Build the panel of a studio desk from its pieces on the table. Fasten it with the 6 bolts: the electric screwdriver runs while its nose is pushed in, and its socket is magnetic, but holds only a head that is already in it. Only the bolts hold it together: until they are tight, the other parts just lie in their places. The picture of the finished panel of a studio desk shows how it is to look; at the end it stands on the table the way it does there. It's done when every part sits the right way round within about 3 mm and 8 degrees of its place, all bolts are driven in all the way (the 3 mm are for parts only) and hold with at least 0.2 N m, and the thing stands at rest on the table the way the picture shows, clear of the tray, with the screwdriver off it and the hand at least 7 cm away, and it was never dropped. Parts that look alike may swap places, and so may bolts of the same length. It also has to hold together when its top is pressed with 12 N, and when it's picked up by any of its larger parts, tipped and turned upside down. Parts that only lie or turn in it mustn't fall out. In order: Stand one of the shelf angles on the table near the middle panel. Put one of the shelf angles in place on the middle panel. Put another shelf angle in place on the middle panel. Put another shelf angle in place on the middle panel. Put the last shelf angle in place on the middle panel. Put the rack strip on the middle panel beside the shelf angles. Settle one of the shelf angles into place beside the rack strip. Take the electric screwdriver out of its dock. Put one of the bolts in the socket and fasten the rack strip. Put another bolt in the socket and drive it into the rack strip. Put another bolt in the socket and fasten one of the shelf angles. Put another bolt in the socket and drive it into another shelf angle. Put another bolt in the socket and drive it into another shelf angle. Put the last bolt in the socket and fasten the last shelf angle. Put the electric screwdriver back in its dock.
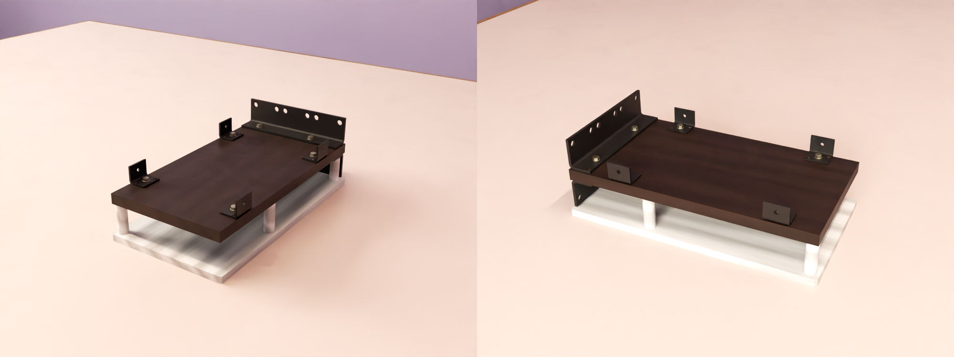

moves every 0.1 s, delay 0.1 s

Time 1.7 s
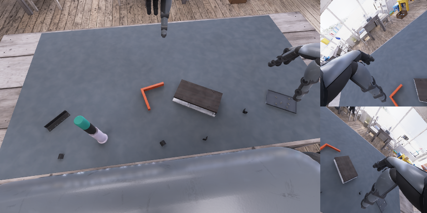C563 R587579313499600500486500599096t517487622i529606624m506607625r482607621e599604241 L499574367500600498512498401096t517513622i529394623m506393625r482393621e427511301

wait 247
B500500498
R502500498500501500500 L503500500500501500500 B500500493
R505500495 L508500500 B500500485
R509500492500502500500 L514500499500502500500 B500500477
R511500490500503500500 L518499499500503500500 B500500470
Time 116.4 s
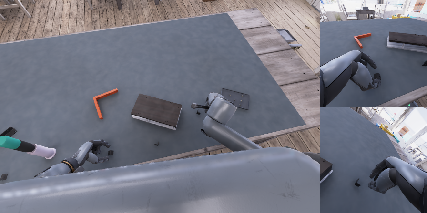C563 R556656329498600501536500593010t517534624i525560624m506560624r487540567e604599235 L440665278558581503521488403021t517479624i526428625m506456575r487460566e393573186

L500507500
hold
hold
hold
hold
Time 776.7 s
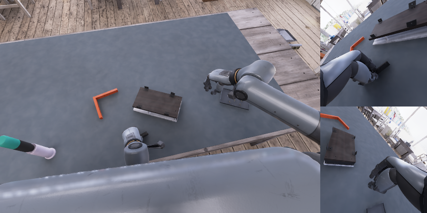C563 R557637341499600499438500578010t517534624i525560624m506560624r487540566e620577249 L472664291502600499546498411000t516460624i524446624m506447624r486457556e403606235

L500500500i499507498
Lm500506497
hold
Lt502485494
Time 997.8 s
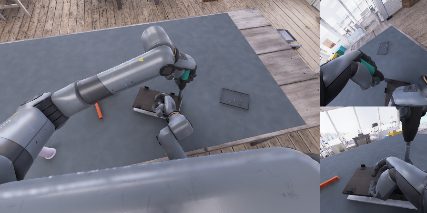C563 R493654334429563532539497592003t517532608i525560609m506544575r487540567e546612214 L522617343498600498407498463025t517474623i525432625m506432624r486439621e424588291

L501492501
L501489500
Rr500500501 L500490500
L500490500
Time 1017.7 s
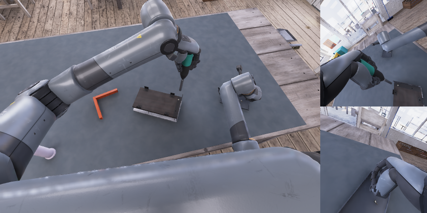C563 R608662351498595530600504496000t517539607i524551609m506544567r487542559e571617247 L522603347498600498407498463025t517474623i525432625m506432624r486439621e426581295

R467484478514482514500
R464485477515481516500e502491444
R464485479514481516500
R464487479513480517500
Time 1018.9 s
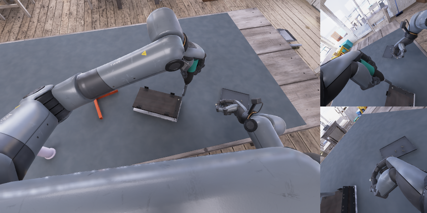C563 R560647325410536524541551575000t518539607i524550609m506544567r487542559e594595208 L527601335499600497418498442025t517474623i525432625m506432624r486439621e429587293

R464506483499481522500 L515495461500481500500
R463506483498480522500 L511499468500485500500
R464506484498481521500 L507504477500490500500
R470506487498484517500 L505507486
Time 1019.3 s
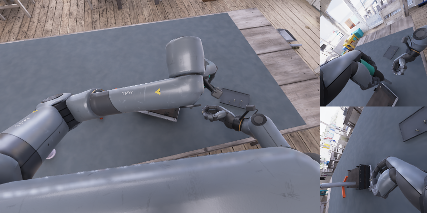C563 R544649316400504497500559581000t518539607i524550609m506544567r487542559e595600216 L532601319500600497436498423025t517474623i525432625m506432624r486439621e435591291

R478504491499488512500 L503507492
R489503496499493506500 L502504496
R497501499
hold
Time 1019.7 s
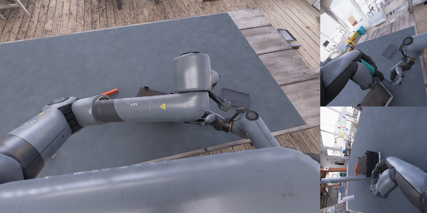C563 R536650313402489483480559578000t518539607i524550609m506544567r487542559e593603220 L533603316500600497438498422025t517474623i525432625m506432624r486439621e436592290

R500500499500500500500
hold
hold
hold
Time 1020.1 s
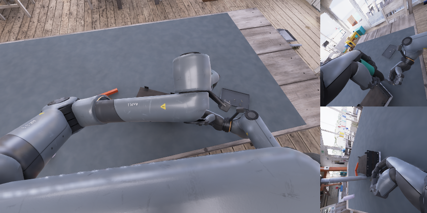C563 R536650313402489482479559578000t518539607i524550609m506544567r487542559e593603220 L533603316500600497437498422025t517474623i525432625m506432624r486439621e436592290

hold
R500500500
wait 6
Lt506461483
hold
hold
hold
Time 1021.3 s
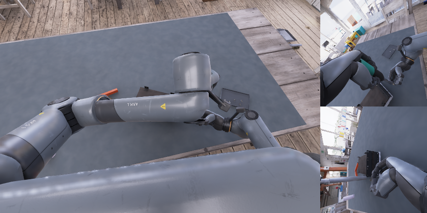C563 R536650313402489482479559578000t518539607i524550609m506544567r487542559e593603220 L533603316500600497437498422025t518474623i525432625m506432624r486439621e436592290

hold
hold
hold
hold
Lt505461483
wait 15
L500499499
L500501498
L500502496
L500502496
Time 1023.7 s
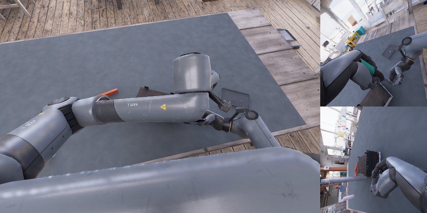C563 R536650313402489482479559578000t518539607i524550609m506544567r487542559e593603220 L533604315500600497437498422025t517474623i525432625m506432624r486439621e436592290

L501502497
L501503497
L501502497
L500501498
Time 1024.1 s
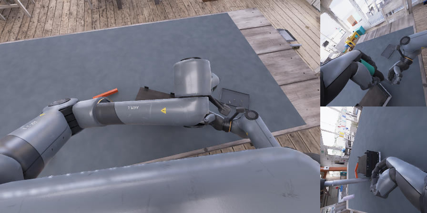C563 R536650313402489482479559578000t518539607i524550609m506544567r487542559e593603220 L534605314500600497437498422025t517474623i525432625m506432624r486439621e436593289

L500501499
hold
L500501500
hold
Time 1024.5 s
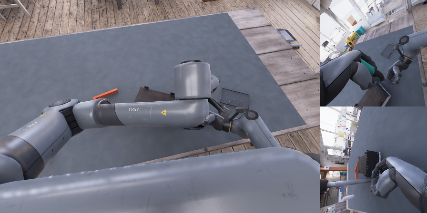C563 R536650313402489482480559578000t518539607i524550609m506544567r487542559e593603221 L534606314500600497437498422025t517474623i525432625m506432624r486439621e436593289

L500501500
R500499500
L499501500
L499502499
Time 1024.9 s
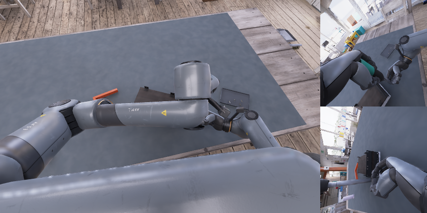C563 R536650313402489482480559578000t517539607i524550609m506544567r487542559e593603221 L534607314500600497437498422025t517474623i525432625m506432624r486439621e436593289

L500499500
L500498500m500515494
hold
hold
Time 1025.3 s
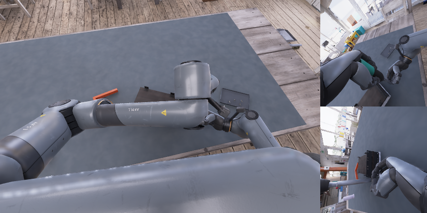C563 R536650313402489482479559578000t517540607i524550609m506544567r487542559e593603221 L534607314500600497437498422025t517474623i525432625m506432624r486439621e436593289

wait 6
L500499499500503500500
L500499499500510500500
L500499499500516500500
L499499500500518500500
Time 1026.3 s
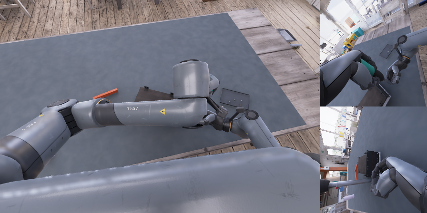C563 R536650313402489482479559578000t517540607i524550609m506544567r487542559e593603221 L534607314499600497430497429025t517474623i525432625m506432624r486439621e433592290

L499499501499518500500
R500501500 L499499501499518499500
L499500500500518499500
L500499500500518500500
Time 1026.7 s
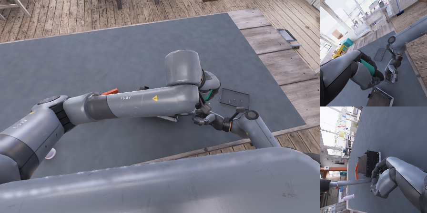C563 R536650313402489482480559578000t517540607i524550609m506544567r487542559e593603221 L534607314499600497413497451025t517474623i525432625m506432624r486439621e429590291

L500499500500518500500
L500499499500518500500
L499499500500518500500
L499500501499518500500
